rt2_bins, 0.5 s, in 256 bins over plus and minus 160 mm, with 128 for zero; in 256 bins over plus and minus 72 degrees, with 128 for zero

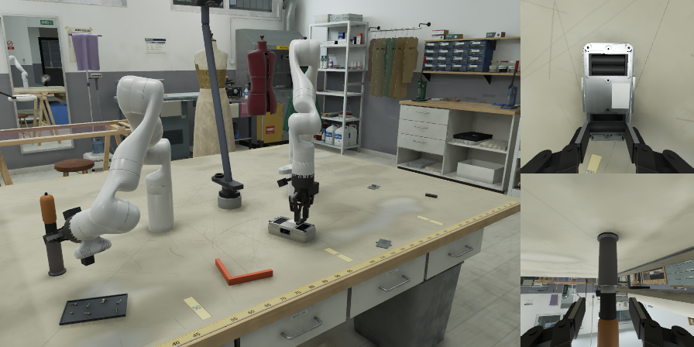R 259 -690 135, -88 -23 -42, 26 -97 0, 59. L 426 27 88, 0 0 -100, -31 95 0, 47. Camera 1424 -866 599, -78 56 -27, 58 81 0

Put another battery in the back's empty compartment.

0 128 128 128 128 128 128 80 127 128 121 134 129 127 140
